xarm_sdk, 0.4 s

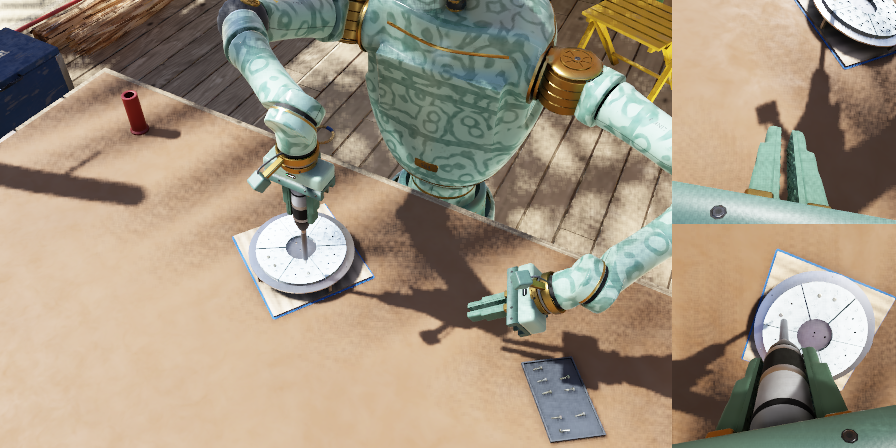R 579 -70 217, 0 1 -100, 1 -100 -1, 33. L 531 260 90, 21 -72 -66, -94 -34 8, 8. Base. Camera 1157 339 976, -57 -34 -75, -51 86 0
right.set_servo_cartesian([579.4, -70.4, 216.6, -179.6, 0.2, 0.4])
right.set_gripper_position(252)
left.set_servo_cartesian([530.7, 259.6, 90.0, 173.5, -48.1, -65.4])
left.set_gripper_position(59)
base.move(0.0, 0.0, 0.0)

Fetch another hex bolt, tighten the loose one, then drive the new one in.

right.set_servo_cartesian([593.8, -88.0, 196.1, -179.7, 0.0, 0.4])
right.set_gripper_position(175)
left.set_servo_cartesian([557.5, 327.0, 78.3, 177.1, -32.0, -62.5])
left.set_gripper_position(68)
